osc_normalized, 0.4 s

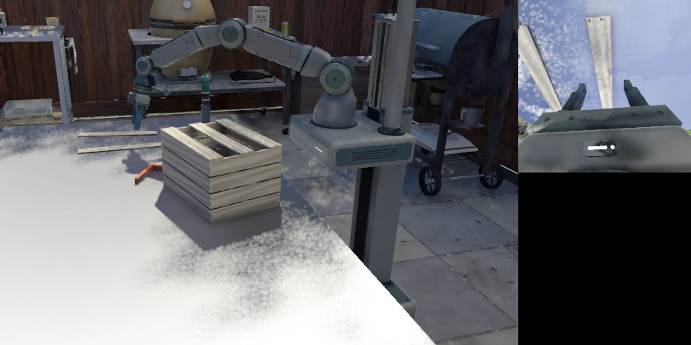R 700 -363 94, 26 2 -97, -1 100 1, 70. Base. Camera 855 1555 662, -30 -88 -37, -95 31 2

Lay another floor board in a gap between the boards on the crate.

[0.015, -0.037, -0.115, 0.004, -0.004, -0.006, -0.27, 0.000, 0.000, 0.000]
